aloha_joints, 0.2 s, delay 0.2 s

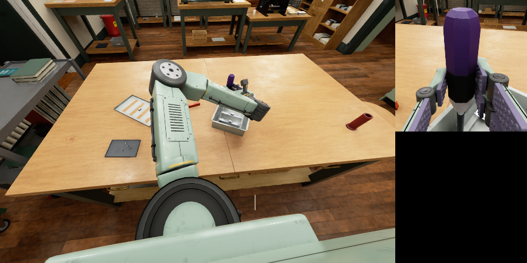R joints -10 104 111 112 -25 -99 62, 805 -263 907, 96 15 -24, 15 -99 0, 30. Torso joints 620. Base. Head -8 54. Camera 229 -10 1340, 58 -8 -81, -14 -99 0
[-0.180, 1.816, 1.944, 1.955, -0.443, -1.724, 1.081, 0.25, 0.620, 0.000, 0.000, 0.000, -0.138, 0.942]

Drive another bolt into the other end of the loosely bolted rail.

[-0.215, 1.851, 1.910, 1.990, -0.452, -1.690, 1.109, 0.00, 0.621, 0.000, 0.000, 0.000, -0.138, 0.941]
